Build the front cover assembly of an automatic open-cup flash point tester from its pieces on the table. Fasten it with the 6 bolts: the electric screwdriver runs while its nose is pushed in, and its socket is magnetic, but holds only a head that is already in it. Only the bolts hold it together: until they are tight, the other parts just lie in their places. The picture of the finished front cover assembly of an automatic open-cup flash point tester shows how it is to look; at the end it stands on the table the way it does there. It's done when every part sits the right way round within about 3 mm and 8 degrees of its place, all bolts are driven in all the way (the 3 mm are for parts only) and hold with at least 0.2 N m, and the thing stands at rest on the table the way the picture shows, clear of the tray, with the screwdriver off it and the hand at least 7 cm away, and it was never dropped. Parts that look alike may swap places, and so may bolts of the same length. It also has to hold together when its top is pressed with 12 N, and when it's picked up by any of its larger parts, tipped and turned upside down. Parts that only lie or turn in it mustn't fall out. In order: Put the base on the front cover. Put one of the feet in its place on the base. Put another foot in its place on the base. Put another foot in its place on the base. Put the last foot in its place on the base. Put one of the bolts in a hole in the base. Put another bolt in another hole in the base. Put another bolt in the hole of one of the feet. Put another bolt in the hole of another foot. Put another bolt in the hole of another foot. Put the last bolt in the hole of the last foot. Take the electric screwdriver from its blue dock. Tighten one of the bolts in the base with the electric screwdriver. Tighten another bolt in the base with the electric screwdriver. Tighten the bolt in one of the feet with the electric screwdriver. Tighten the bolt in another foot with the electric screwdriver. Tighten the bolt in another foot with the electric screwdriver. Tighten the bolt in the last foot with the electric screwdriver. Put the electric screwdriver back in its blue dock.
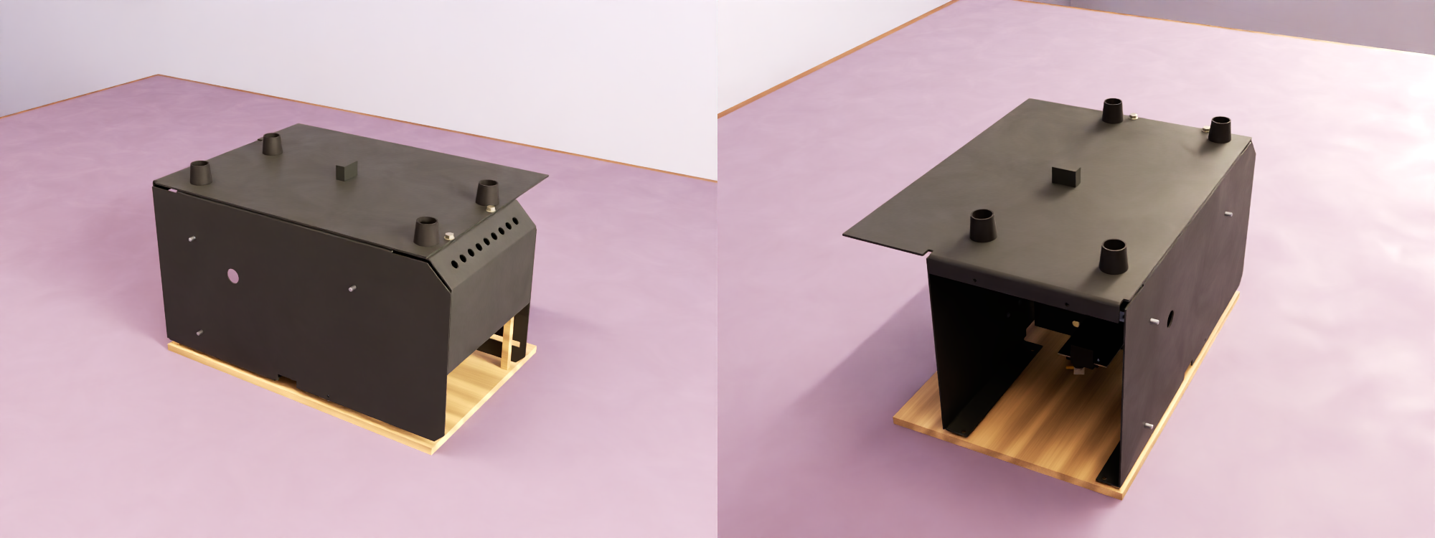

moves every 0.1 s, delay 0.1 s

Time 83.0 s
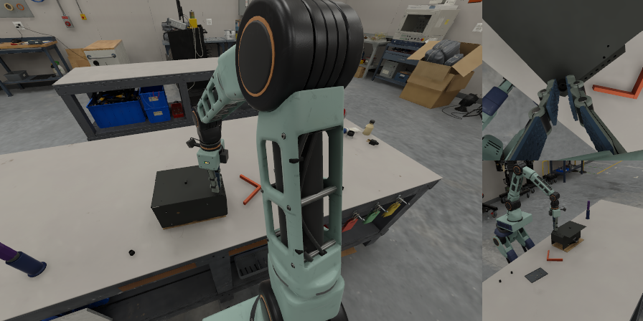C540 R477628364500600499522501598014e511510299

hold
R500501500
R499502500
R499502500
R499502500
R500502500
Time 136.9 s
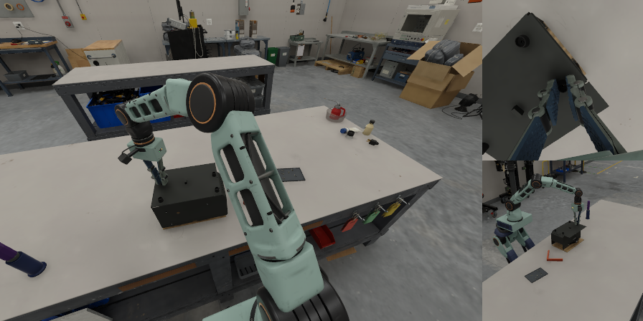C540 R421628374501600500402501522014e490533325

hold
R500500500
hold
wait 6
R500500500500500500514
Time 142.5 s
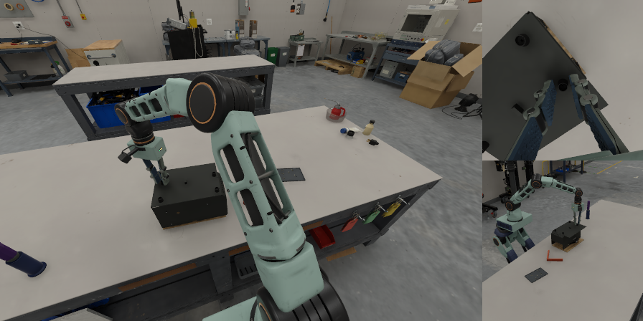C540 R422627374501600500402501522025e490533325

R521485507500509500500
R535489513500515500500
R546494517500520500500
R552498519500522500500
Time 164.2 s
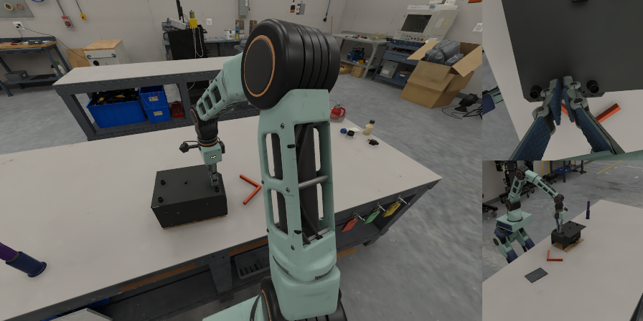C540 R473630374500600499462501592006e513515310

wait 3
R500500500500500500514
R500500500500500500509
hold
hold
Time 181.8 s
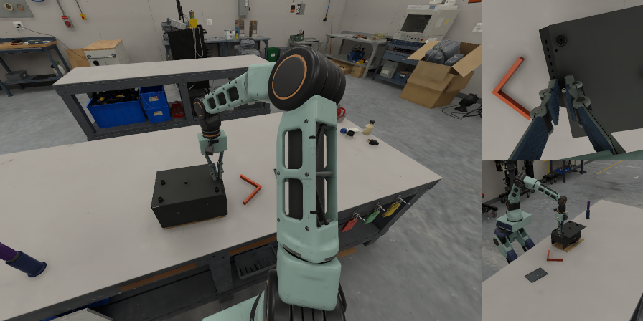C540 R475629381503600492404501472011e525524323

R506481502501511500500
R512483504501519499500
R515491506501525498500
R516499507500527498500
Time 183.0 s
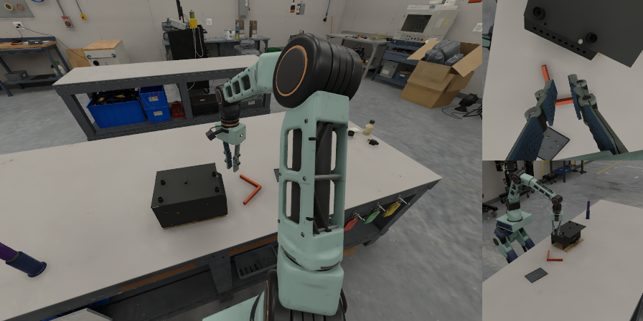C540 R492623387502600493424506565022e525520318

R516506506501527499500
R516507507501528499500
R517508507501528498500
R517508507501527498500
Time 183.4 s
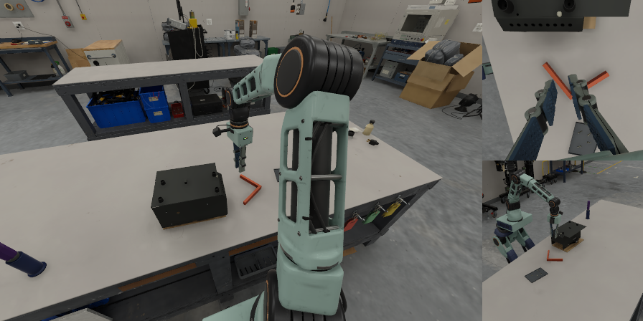C540 R501626390501600494463506593022e525520318

R516508507501527498500
R516508507501528499500
R515508508501528499500
R516508508501528499500
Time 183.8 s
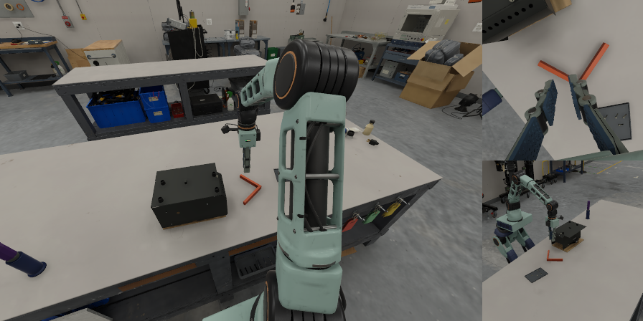C540 R507629393501600494499506600022e525521319

R516508506500528498500
R516507505500527499500
R515507506501527499500
R517506507501528499500
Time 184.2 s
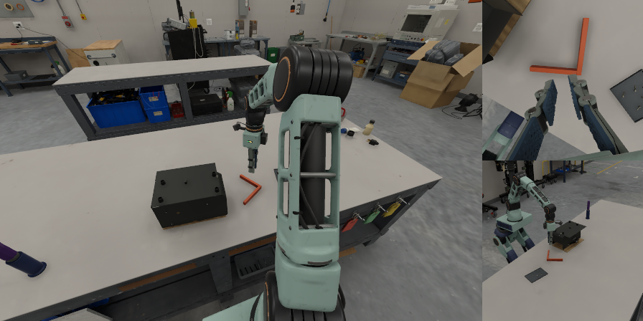C540 R515633396500600495545505589022e525523322

R517506508501528499500
R517506508501527499500
R516507508500527499500
R517507507500528498500
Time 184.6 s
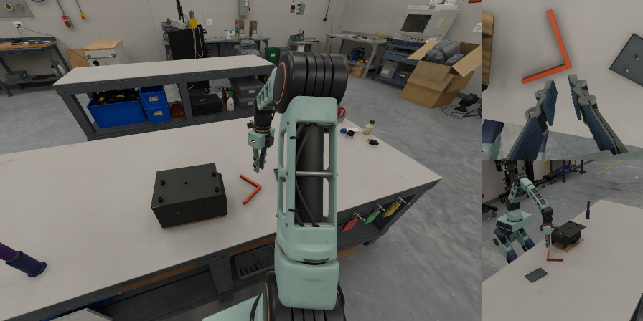C540 R521635398499600496574503567022e525524324

R516507507501528499500
R515507506501527499500
R516508506501527499500
R517508507501528499500
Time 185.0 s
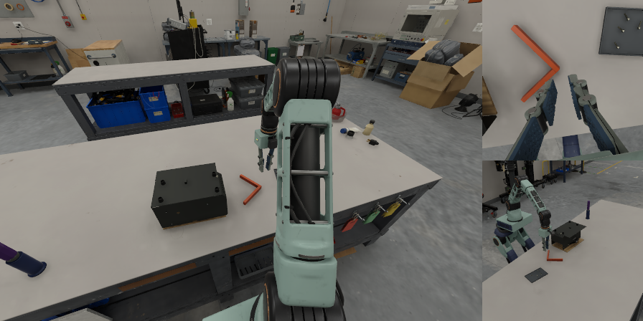C540 R528638401499600496595502531022e524527327

R517507507501528499500
R517507506500528499500
R515507506500528499500
R515507507501528499500
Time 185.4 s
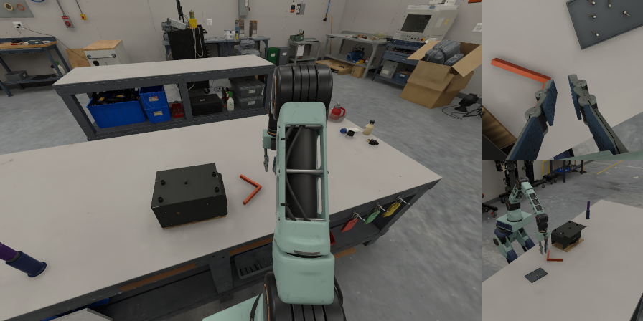C540 R535642404500600497599500489022e525530330

R516508507501528498500
R516507508501528499500
R516507507501527499500
R517507507501527499500
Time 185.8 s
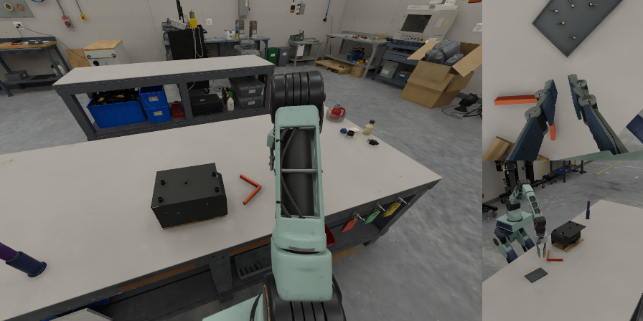C540 R543645407500600498583499445022e524535334

R517508506500528500500
R518508506500528500500
R517507505501528499500
R516506506501528499500
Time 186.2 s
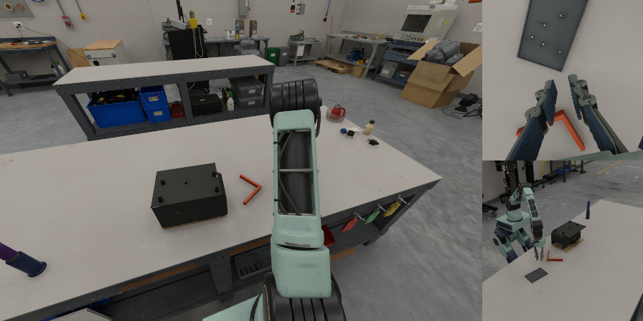C540 R549648409500600498558498418022e525539337

R516506507501527500500
R518507507501528500500
R517507506500528500500
R516506507500528499500
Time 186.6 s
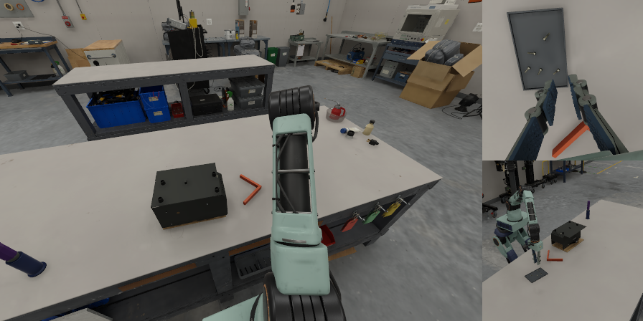C540 R556651412499600499519499402022e526543340

R516507507501528499500
R515508507501527499500
R517509507501528500500
R516509507501527500500
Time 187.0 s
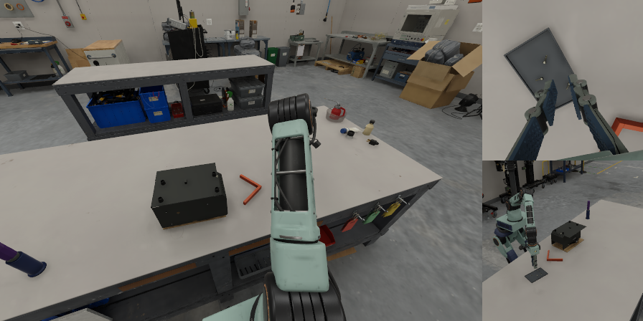C540 R564654416500600499472499404022e529551345

R515508506500527500500
R514508505500525499500
R511511505501520499500
R508513503501514500500
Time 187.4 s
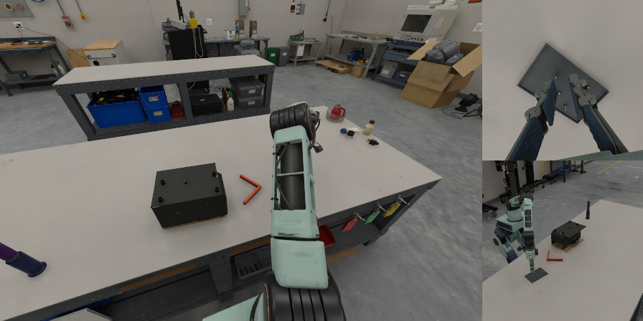C540 R570658418500600499440499420022e530556347

R504512502501507500500
R502510501
R500505500500500500500
hold
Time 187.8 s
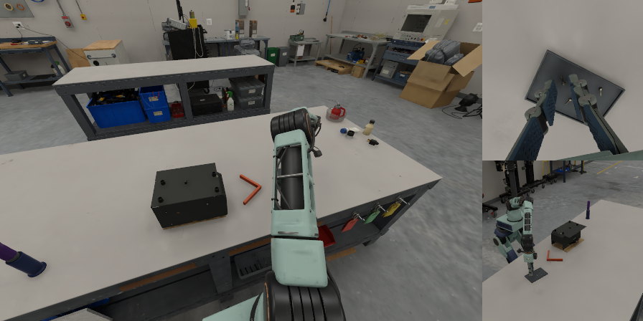C540 R572663419500600500430500428022e532560349

hold
hold
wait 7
R500500500500501500489
R499503500
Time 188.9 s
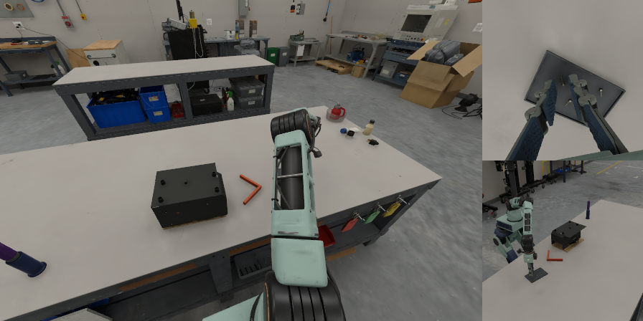C540 R572663419500600500430500429020e532560349

R499505500
R498506500
R499506500
R499506500
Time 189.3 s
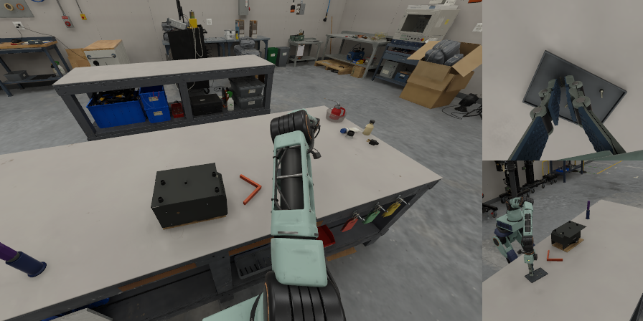C540 R572665419500600500430500429011e532561349

R500505500
R501504500
R501503500
R501502500
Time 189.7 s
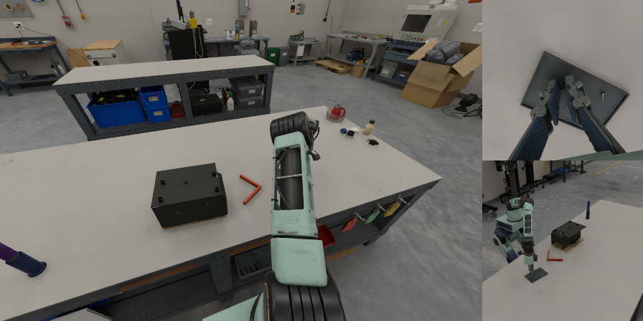C540 R572667419500600500430500429011e532562349

hold
R501503500
R500500500
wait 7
R501500500500500500489
hold
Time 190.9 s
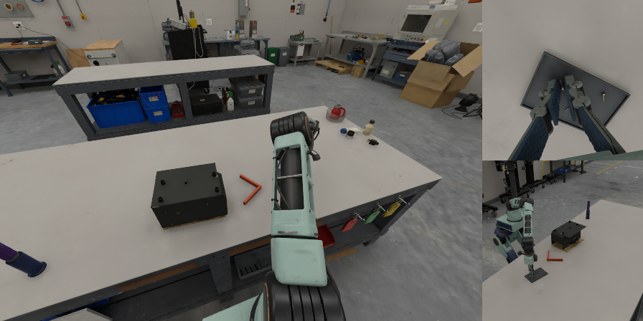C540 R572667419500600500430500429011e532562349

hold
hold
hold
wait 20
R499497500
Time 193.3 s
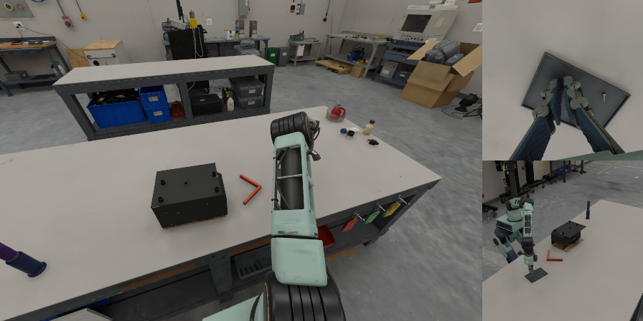C540 R572667419500600500430500429006e532562349

R499490501500499500500
R495483499500495499500
R489480495500486500500
R482481491500479500500
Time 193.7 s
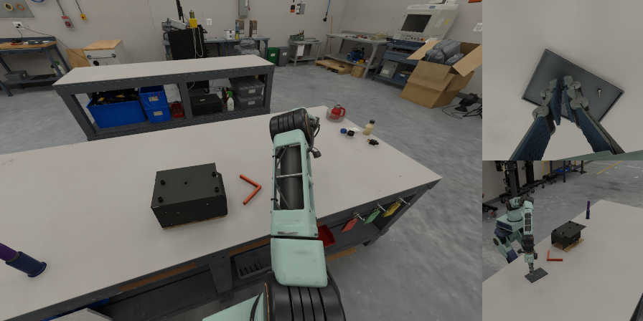C540 R571662418501600500434501425006e531559348

R480484490499475500500
R478488490499472500500
R477491490499472500500
R478491489500472500500
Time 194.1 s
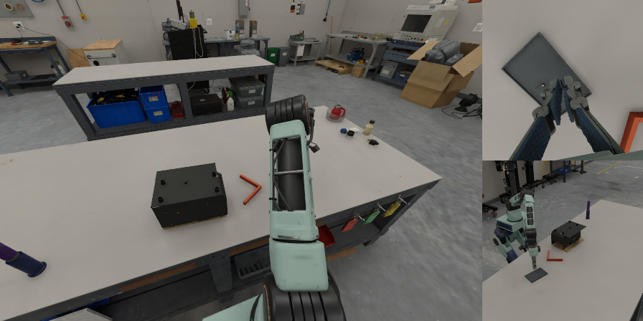C540 R561656414501600500473501404006e525547343

R479490490500472500500
R479489490499472500500
R478490490499472500500
R477490490500472501500
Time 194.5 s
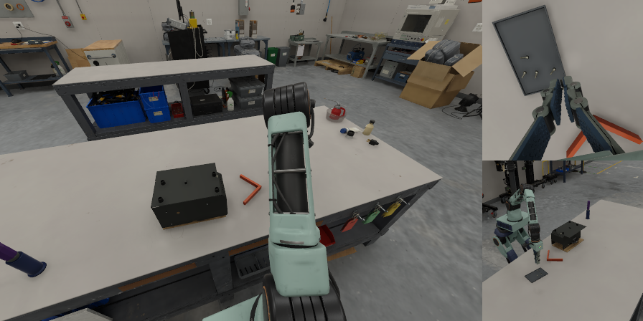C540 R552652410501600501510501400006e523541339

R478489489500472501500
R479489489499473500500
R478490490499473500500
R477490490499472500500
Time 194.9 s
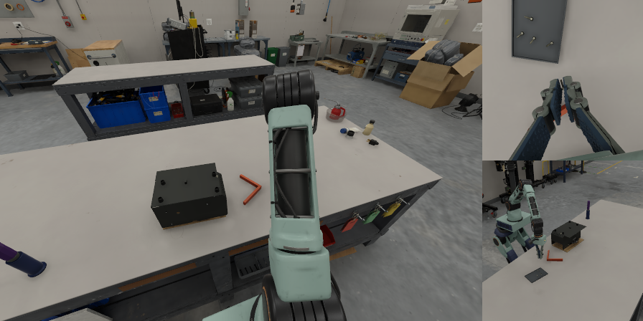C540 R543647405500600501550501413006e521533333

R478489489500472500500
R477488489500472500500
R476488490499472500500
R477488491499472500500
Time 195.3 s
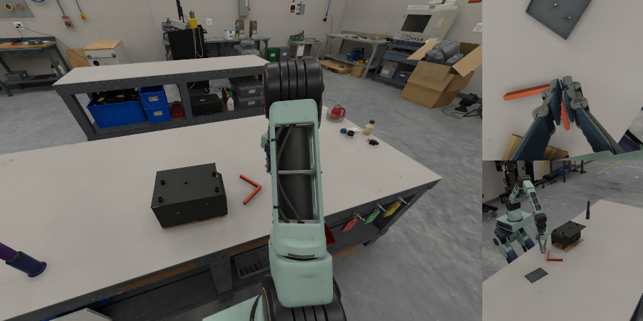C540 R533642401500600501582500442006e520527327

R477488490499472500500
R477488489500472501500
R478490488500472501500
R480490489499472500500
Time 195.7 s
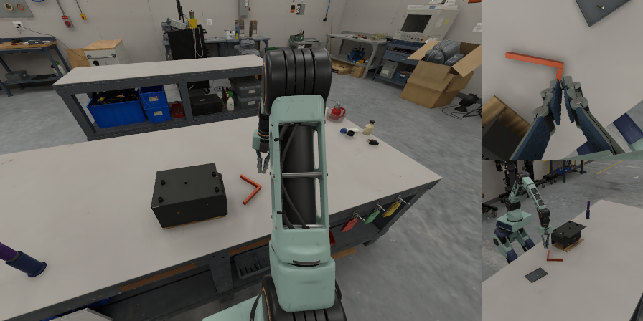C540 R523637396500600501598501481006e519523322

R480491489499472500500
R479491488500472500500
R477490488500472500500
R477489489499473500500
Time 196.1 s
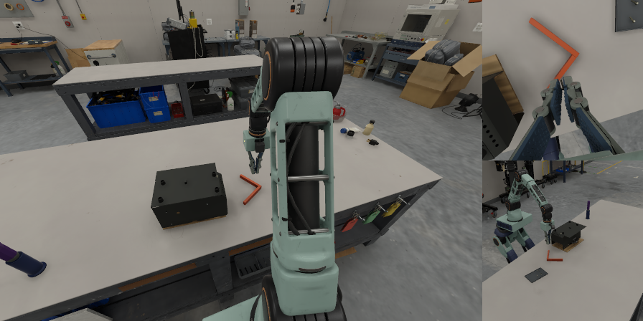C540 R514633391500600501597500524006e518519316

R477489490499472500500
R478490490500472501500
R478489489500472501500
R477489488499472500500
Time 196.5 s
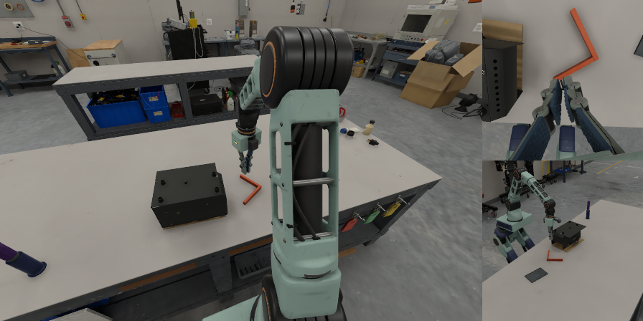C540 R503628386499600500575501566006e517515311

R475490488499472500500
R476492489500473500500
R478492489500473500500
R478493489500472501500
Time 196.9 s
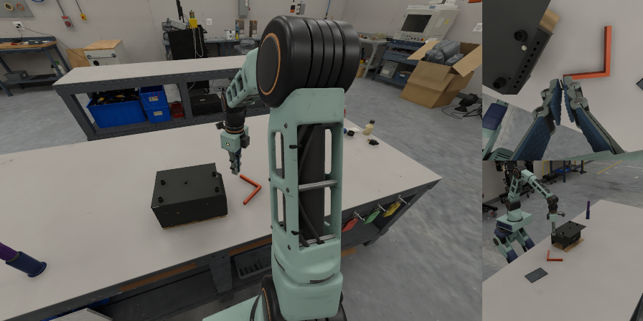C540 R494624382500600500546500589006e516514308

R478495490500472501500
R477497490500472500500
R477498489500472500500
R477500488500472500500
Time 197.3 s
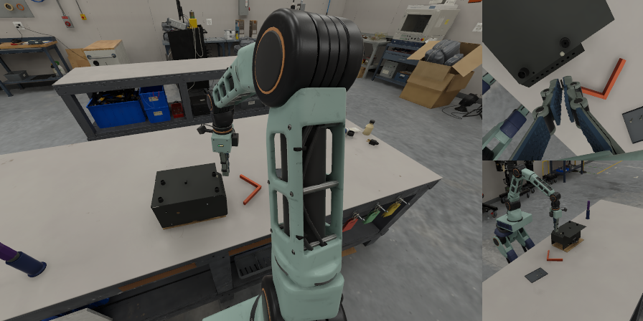C540 R484622378500600499505501600006e516513306

R478501489500473500500
R480505492500477500500
R485513495499483500500
R491518497499489501500
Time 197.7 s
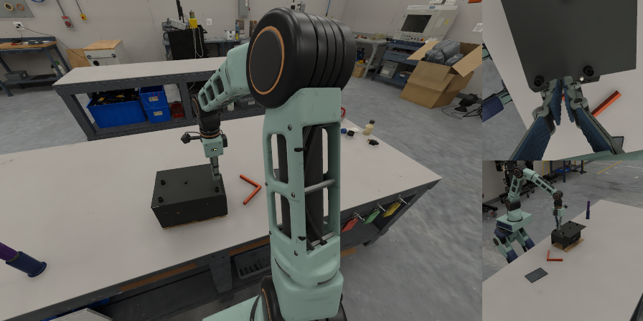C540 R474625374500600499466501594006e514514308

R496516499500495501500
R500510500
R501505500
hold
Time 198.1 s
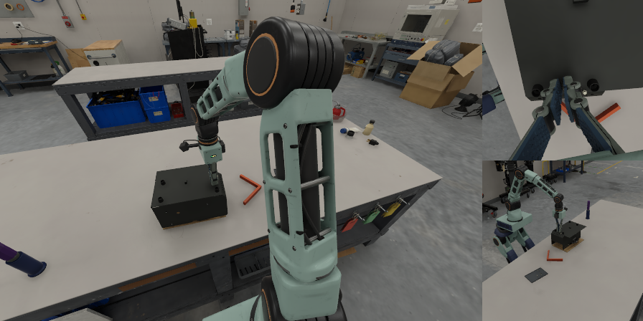C540 R473629374500600499462501592006e514515309

hold
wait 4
R500501500
R500502500
R500503500
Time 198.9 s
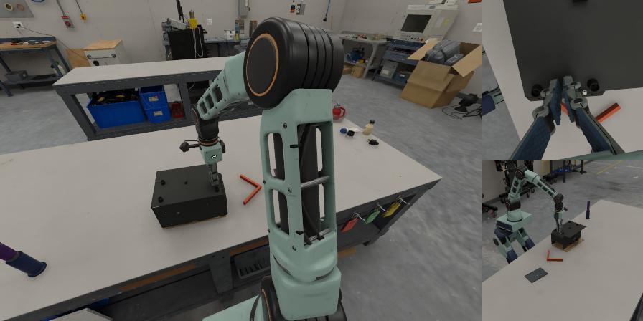C540 R473630374500600499462501593006e514515310

R500503501
hold
R500500500
hold
hold
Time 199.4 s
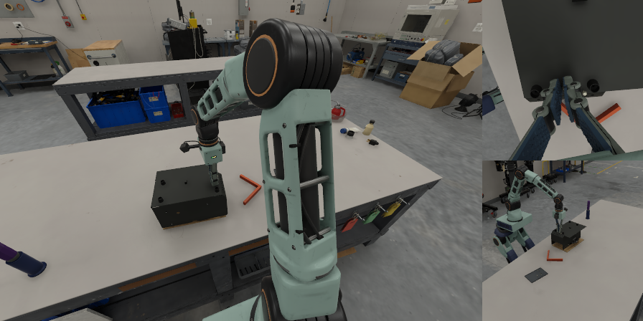C540 R473630374500600499462501593006e513515310

hold
hold
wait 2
R500500500500500500514
R500500500500499500509
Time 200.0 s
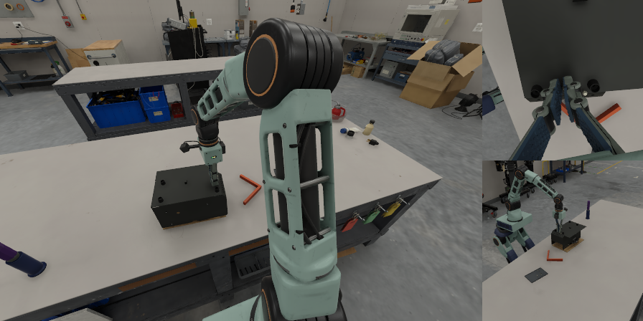C540 R473630374500600499462501593006e513515310

hold
hold
hold
hold
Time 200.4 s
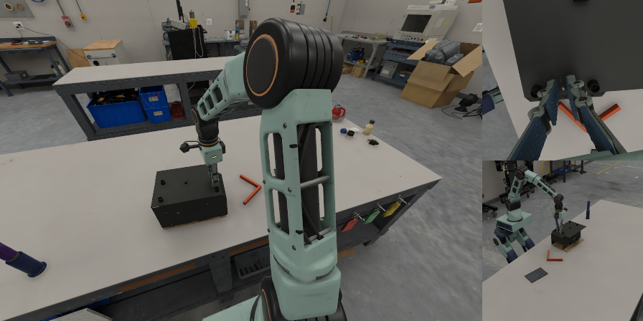C540 R473630374500600499461501592015e513515310

hold
hold
hold
hold
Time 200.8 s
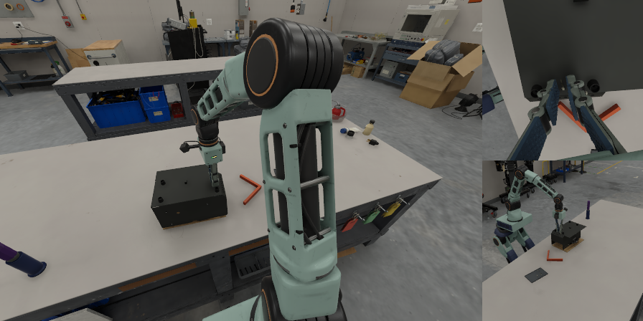C540 R473630374500600499461501592015e513515310

hold
hold
hold
hold
R499497499499499503500
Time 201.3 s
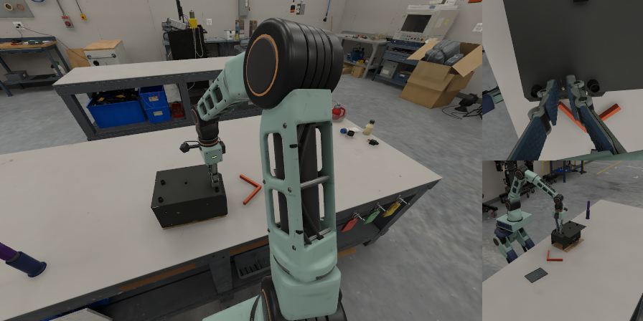C540 R473630374500600499461501592015e513515310

R497494499497497506500
R499493499494496513500
R501494500491497519500
R503495501489498523500
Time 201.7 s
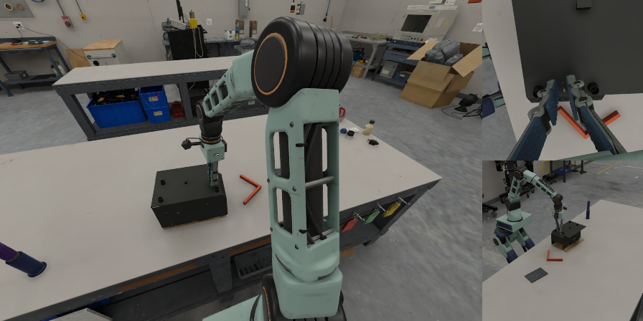C540 R473628373490599494458501591015e518515310

R502497502487499525503
R503498503487500526500
R505498503487500526500
R505499502487500526496
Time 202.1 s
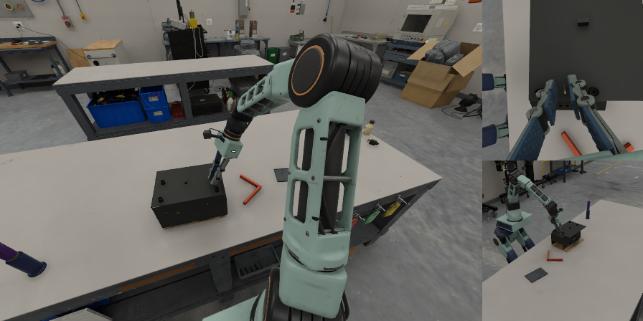C540 R474627374456587478456501590018e533521318

R504501503487500526500
R504503502487500526500
R504505501487501526500
R504506502488501525500
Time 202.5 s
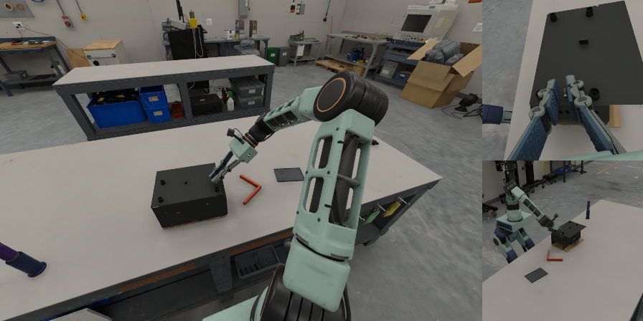C540 R475627375428559464456500590014e550537330

R504506502489500524500
R503505501489500521500
R502504501491500517500
R501502501494500512500
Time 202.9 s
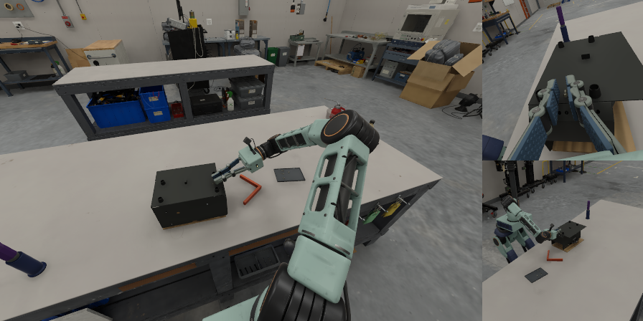C540 R477629376413523457456500590014e562559338

R501502501496500508500
R501501500
hold
hold
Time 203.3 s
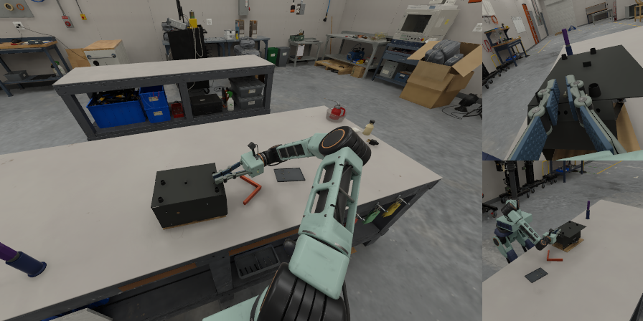C540 R478630376411508456456500590014e564569341

hold
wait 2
R500501499
R500502499
R500503500
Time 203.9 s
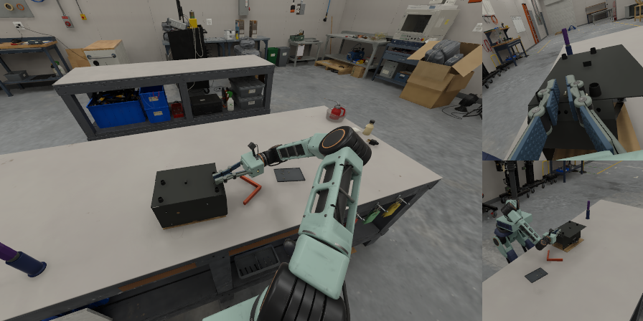C540 R478630376411509456456500590014e565569341

R500503500
R500503500
R500503499
R500503499
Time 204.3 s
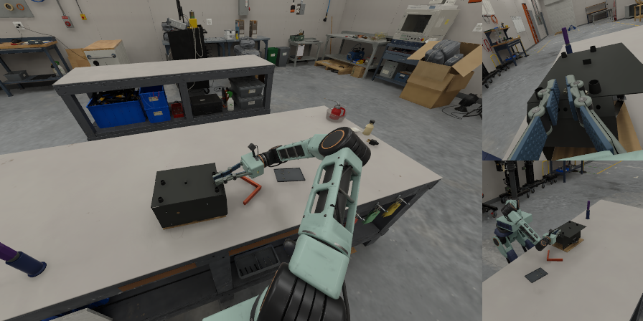C540 R478631376411509456456500590014e565570341

R500503500
R500503500
R500503500
R500500500
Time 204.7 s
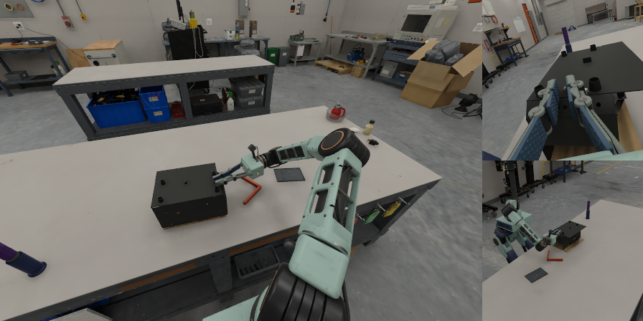C540 R478632376410508456456500590014e565571341

hold
hold
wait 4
R500500500500500500486
hold
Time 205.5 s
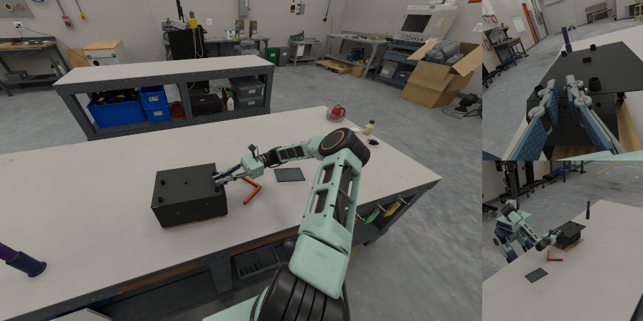C540 R478632376411509456456500590014e565571341

hold
hold
hold
hold
